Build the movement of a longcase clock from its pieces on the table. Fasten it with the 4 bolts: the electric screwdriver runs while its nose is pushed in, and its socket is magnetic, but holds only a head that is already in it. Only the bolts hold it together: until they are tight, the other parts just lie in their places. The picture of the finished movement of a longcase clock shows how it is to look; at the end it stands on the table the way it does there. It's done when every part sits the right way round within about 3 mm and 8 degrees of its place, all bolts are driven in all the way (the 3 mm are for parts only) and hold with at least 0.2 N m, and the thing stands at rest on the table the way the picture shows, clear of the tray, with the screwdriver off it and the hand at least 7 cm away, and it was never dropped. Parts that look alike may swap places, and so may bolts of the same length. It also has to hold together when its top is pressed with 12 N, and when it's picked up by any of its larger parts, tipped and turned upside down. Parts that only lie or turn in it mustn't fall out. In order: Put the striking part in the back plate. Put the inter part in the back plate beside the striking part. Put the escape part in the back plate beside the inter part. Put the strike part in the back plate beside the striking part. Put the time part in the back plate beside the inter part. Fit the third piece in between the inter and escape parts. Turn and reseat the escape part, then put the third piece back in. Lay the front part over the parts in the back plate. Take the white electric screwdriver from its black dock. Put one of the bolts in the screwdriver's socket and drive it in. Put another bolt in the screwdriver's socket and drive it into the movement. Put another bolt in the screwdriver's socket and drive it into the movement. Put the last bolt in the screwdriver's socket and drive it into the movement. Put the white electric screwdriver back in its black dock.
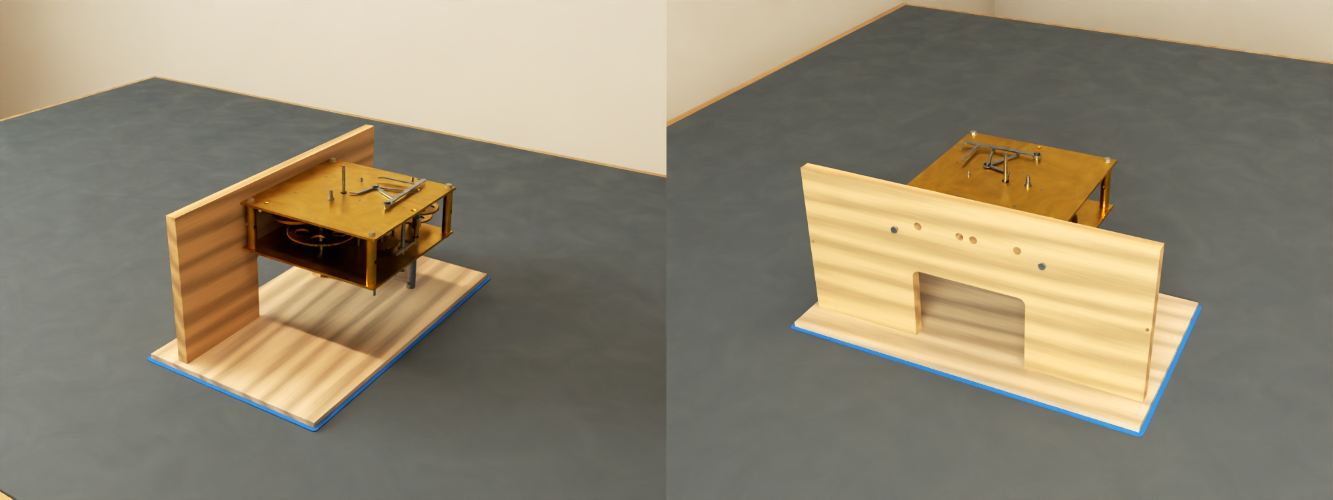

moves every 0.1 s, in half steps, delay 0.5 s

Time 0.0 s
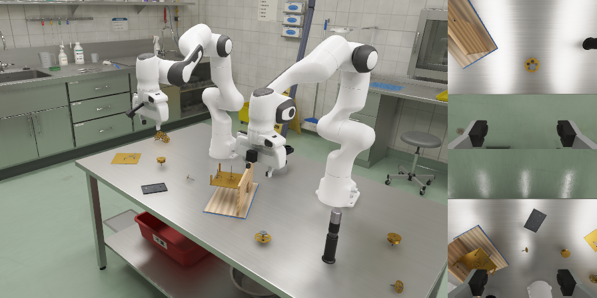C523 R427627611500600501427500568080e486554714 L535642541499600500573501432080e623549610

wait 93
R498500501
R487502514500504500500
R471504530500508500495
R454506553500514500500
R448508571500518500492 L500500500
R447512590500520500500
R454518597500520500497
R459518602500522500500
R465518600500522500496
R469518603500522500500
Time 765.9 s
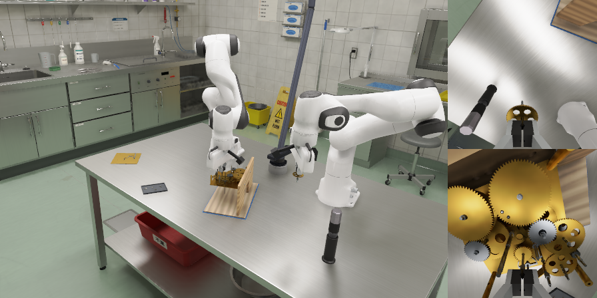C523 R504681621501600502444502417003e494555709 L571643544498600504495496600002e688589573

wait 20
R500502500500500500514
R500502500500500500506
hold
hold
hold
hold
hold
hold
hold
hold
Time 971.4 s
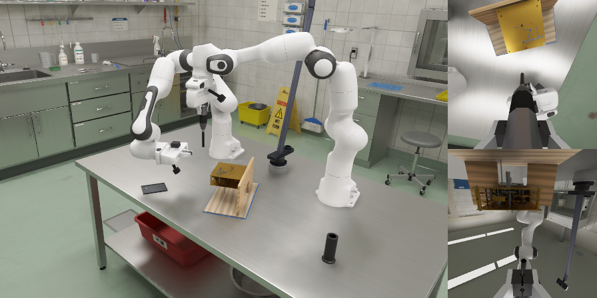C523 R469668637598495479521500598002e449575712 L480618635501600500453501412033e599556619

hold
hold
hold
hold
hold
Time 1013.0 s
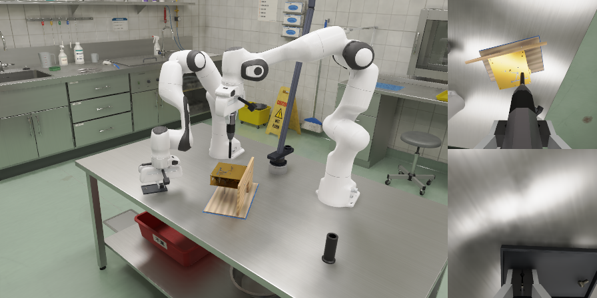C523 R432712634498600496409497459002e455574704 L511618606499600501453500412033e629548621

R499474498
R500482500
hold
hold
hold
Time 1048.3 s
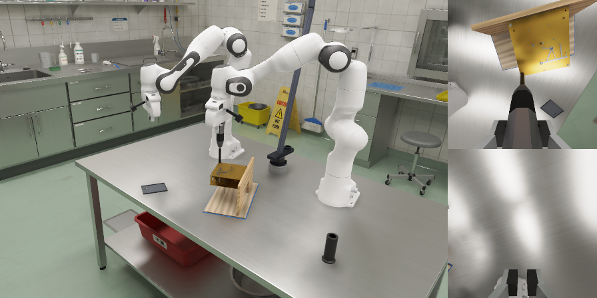C523 R409654712501600500455500589010e513550730 L500640639500600502454502411033e613551621

hold
hold
hold
hold
hold
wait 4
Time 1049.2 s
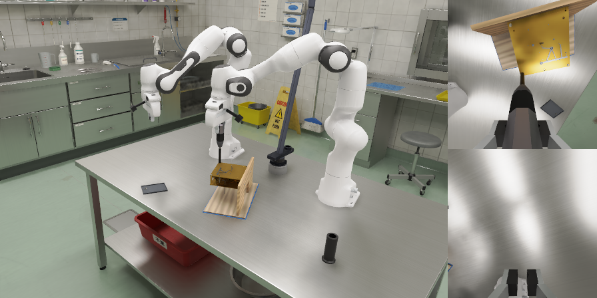C523 R409654712501600500455500589010e513550730 L500640639499600502453502412033e613551621

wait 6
R501502490500498500504 L500508500
R503502473500494500500 L500500500
R506504450500488500500 L502488499
R510506428500484500500 L502474499
R514512412500480500504 L502460496
R518520402500478500500 L502440495
R517524401500480500504e468500488 L506436483
R517526401498480501500 L515436457
R517528403498478501504 L523442432
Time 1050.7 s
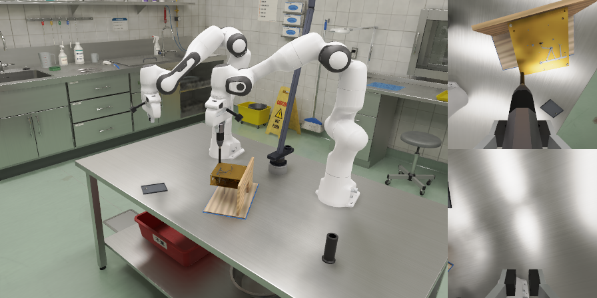C523 R409654707501600500451500587014e513550730 L500639639500600502453501412033e613551621

R517532403500478500500 L527454418
R518536405500478500503 L529466413
R519540404498478501500 L530476407498500501500
R518544405497478499500 L530484414
R512548408497478499500 L523490434e517498506
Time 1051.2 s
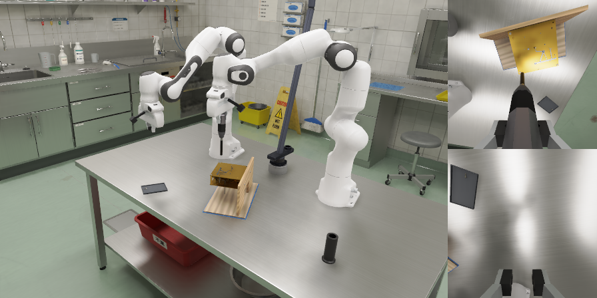C523 R414659682500600501436500577022e505549728 L502626634500600501453501412033e619550622

R511552409497480499500 L513494458
R513556412498480501500
R513562421498478501500
R512572431498478501500
R509572447497482499500 L500498500
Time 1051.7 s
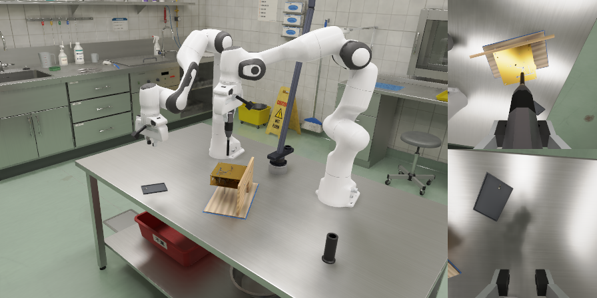C523 R418669657500600501422499562029e486551726 L509618611499600501453501412033e629548621

R506558462499486498500
R502536478498490501500
R501516490
hold
hold
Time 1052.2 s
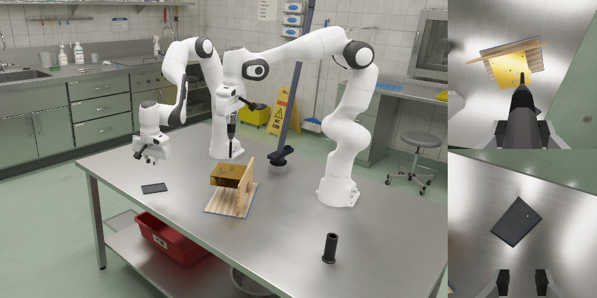C523 R422684635500600501411499546029e462562719 L511617606499600501453500412033e630548622

R498500501
hold
hold
hold
hold
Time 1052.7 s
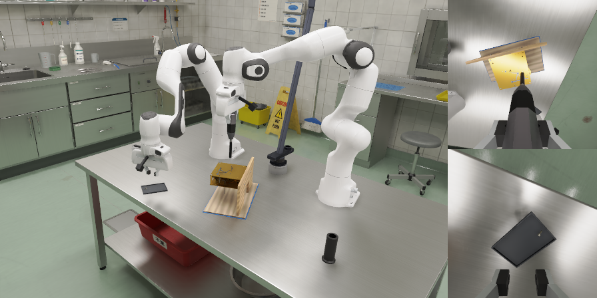C523 R423693629500600500408500539029e455569714 L511617606499600501453500412033e630548622

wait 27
R500502500500502500503
R496502500500508500500
R491504500500516500492
R487506501500528500500
R484510500500538500483
R479514500500546500500
R476518502500554500497e490514490
R478524501500554500500
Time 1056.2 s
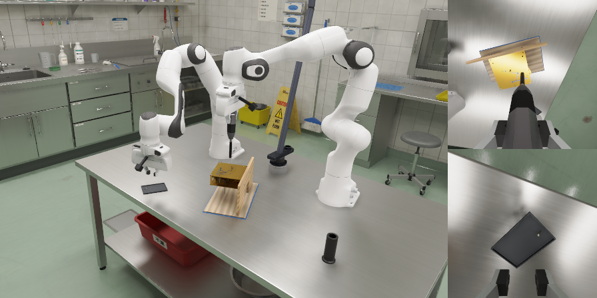C523 R422693630500600500410500543032e455569714 L511617606499600501453500412033e630548622

R479526500500550500500
R487528501500540500500
R491530500500528500500
R495534498501516502500
R497534499501506502503
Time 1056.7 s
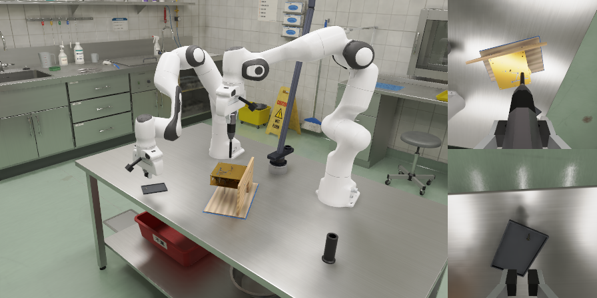C523 R417697630500600501434500575012e454571712 L511617606499600501453500412033e630548622

R500522500
hold
R500498500498498501496
hold
R500500500500500500500
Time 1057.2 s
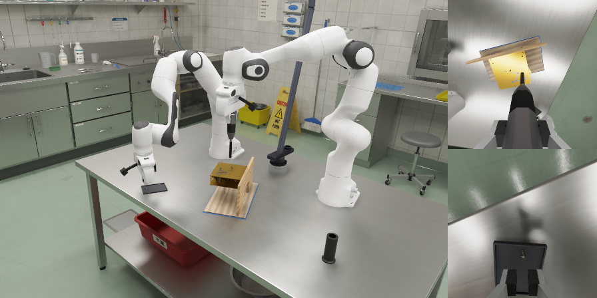C523 R414705629500600501458499591012e452575707 L511617606499600501453500412033e630548622

R500500500
hold
hold
hold
hold
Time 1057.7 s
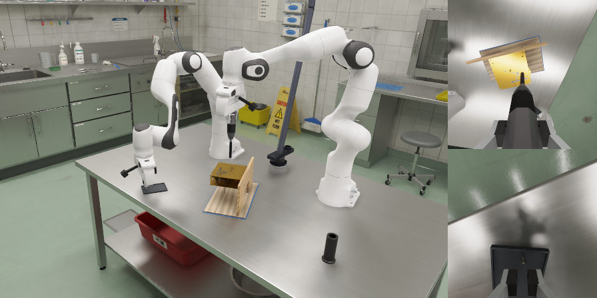C523 R414707629500600500458500591011e451577706 L511617606499600501453500412033e630548622

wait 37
R498502501
R498508501
R497512502
R497514502
R497512502
hold
R500502500
hold
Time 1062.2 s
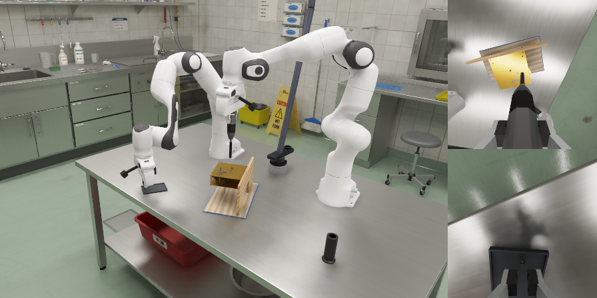C523 R414708630500600501458499591011e450577706 L511617606499600501453500412033e630548622

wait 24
R502500499501500502500
R502502499500500504500
R502506499501500506500
R498512501
R502510499499500503500
R500506500
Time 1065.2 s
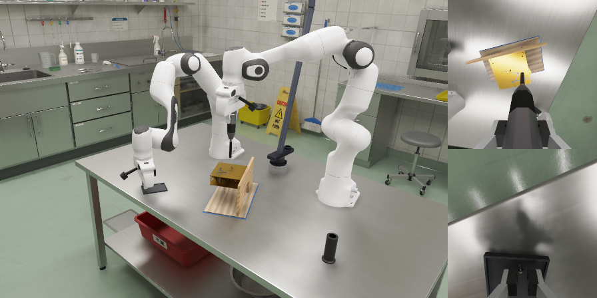C523 R413710630500600501458499591011e449579705 L511617606499600501453500412033e630548622

hold
hold
hold
hold
hold
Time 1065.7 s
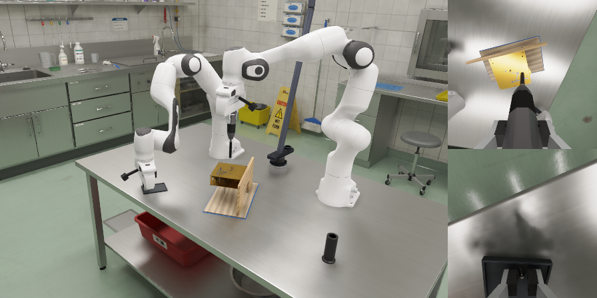C523 R413712630497600501458497591011e450579703 L511617606499600501453500412033e630548622

R500502500
hold
R500504500
hold
R500502500
R500502500
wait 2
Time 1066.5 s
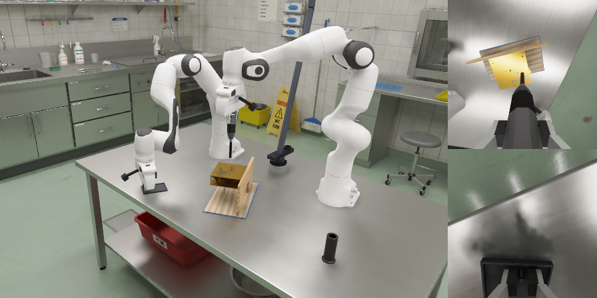C523 R413712630496600501458498591011e450580703 L511617606499600501453500412033e630548622

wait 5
Re520496479
R500502500500500500489
hold
hold
R500500500
hold
hold
hold
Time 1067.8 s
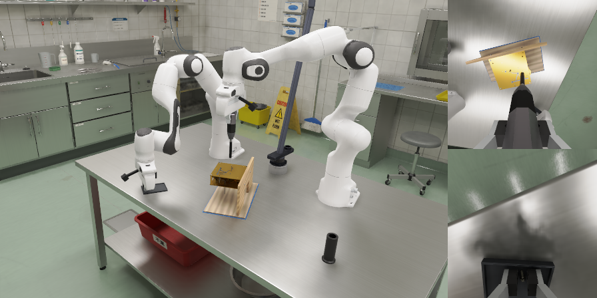C523 R413712630497600501458498591011e453579701 L511617606499600501453500412033e630548622

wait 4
Re512498489
hold
R503492501
R507484505
R517484506
R526496510
